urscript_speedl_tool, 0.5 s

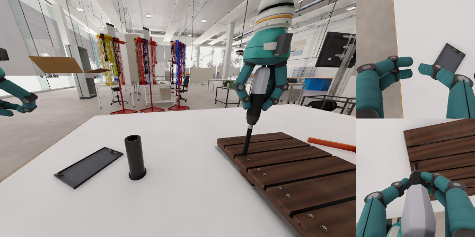R 187 64 285, 1 100 2, 100 -1 8, 19, tips 0 -18 144, 12 17 146, -12 19 146. L -401 89 289, -3 91 42, 100 0 8, 8, tips 0 13 129, 12 -12 131, -12 -12 130. Base. Head -4 20. Camera 260, 0 34 94, 100 0 0

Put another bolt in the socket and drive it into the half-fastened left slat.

speedl(in_tool([0.001, -0.001, 0.004, 0.00, 0.00, 0.00]), a=5) # right
rq_move(247) # right
set_thumb([0.000, 0.031, -0.018]) # right
set_index([0.000, -0.024, -0.011]) # right
set_middle([0.000, -0.024, -0.011]) # right
speedl(in_tool([0.000, 0.000, 0.000, 0.00, 0.00, 0.00]), a=5) # left
rq_move(239) # left
set_thumb([0.000, 0.000, 0.000]) # left
set_index([0.000, 0.000, 0.000]) # left
set_middle([0.000, 0.000, 0.000]) # left
set_base([0.000, 0.000, 0.000])
set_head([0.00, 0.00])
